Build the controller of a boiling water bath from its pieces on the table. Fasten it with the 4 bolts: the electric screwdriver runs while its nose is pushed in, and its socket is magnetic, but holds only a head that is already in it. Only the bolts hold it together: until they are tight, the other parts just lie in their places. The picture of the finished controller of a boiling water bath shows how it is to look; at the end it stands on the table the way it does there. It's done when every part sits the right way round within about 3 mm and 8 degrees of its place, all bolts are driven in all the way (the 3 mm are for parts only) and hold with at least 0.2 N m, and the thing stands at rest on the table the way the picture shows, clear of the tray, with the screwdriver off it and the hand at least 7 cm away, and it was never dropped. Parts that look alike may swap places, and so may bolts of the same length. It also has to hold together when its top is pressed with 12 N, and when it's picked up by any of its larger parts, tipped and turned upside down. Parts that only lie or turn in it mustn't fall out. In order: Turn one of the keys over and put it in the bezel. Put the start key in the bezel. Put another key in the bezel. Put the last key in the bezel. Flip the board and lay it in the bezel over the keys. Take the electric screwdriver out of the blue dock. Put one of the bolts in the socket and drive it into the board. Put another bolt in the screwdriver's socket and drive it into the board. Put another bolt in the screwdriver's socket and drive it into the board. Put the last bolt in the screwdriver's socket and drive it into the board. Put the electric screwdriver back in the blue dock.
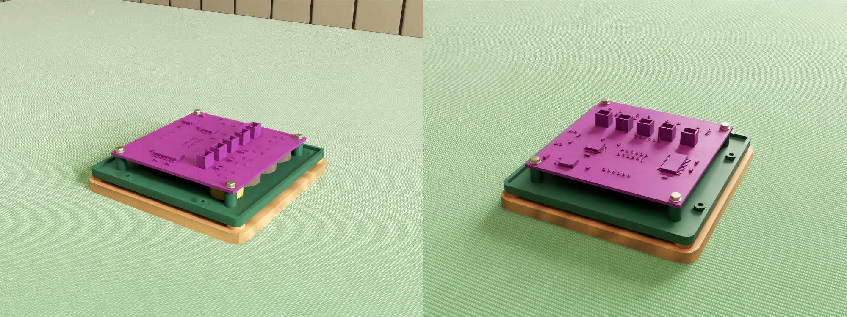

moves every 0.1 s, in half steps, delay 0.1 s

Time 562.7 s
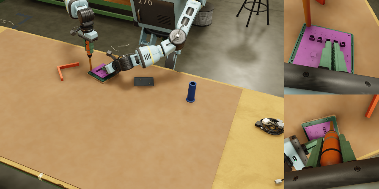C539 R430745648500600500425500566031e396686717 L447776651437554555566500575004e551725646

R499512498
R497512499
hold
R498512501
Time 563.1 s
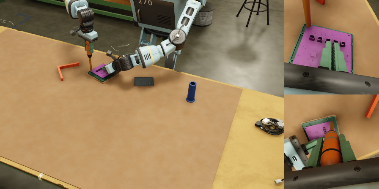C539 R430745648500600500425500566031e396686717 L447776651437554555566500575004e551725646

R500514500
hold
hold
hold
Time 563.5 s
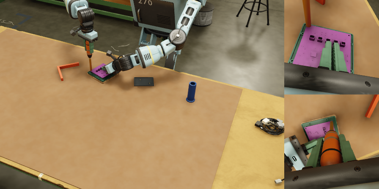C539 R430745648500600500425500566031e396686717 L447776651437555555566500575004e551725646

hold
hold
hold
R500514500
